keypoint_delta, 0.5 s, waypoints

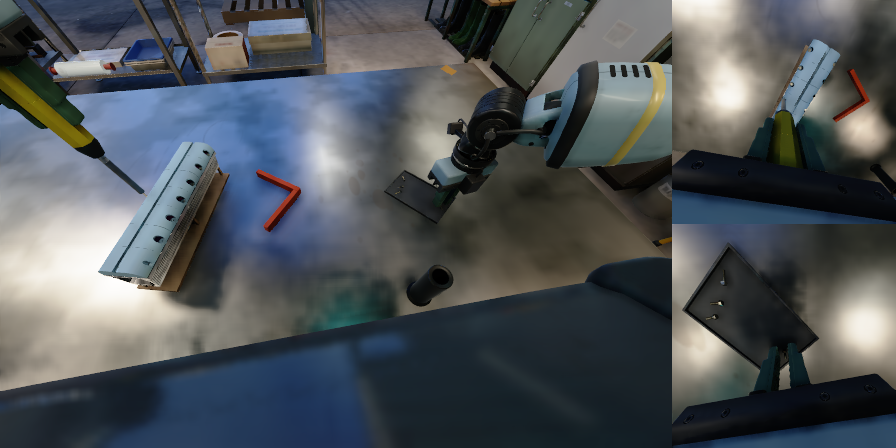R 251 423 323, 1 100 1, 95 -1 31, 13. L -376 180 280, 1 100 0, 99 -1 17, 30. Base. Camera 1207, 0 85 52, 100 0 0

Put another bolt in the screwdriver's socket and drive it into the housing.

R501508501506500503494500499 L501506500470500495528499505 B500500500
